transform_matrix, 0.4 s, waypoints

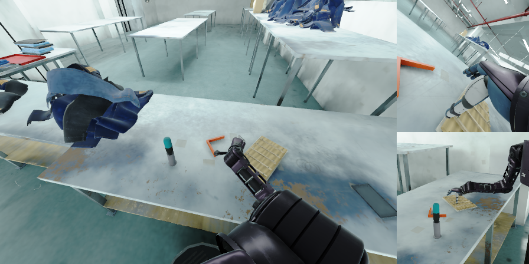R 400 -473 115, 24 -36 -90, 48 -76 43, 81, tips 13 -11 103, 18 88 105, 3 90 105, -10 90 102, -24 88 86. Base. Head -34 44. Camera 118 -49 694, 59 -40 -70, -56 -83 0
matrix: 0.844 0.482 0.237 0.400 0.537 -0.764 -0.358 -0.473 0.009 0.429 -0.903 0.115; gripper: 0.081; thumb: 0.013 -0.011 0.103; index: 0.018 0.088 0.105; middle: 0.003 0.090 0.105; ring: -0.010 0.090 0.102; little: -0.024 0.088 0.086
base: 0.000 0.000 0.000
head: -0.594 0.776

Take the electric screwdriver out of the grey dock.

matrix: 0.670 0.663 0.334 0.419 0.704 -0.425 -0.569 -0.406 -0.236 0.616 -0.751 0.126; index: 0.018 0.089 0.105
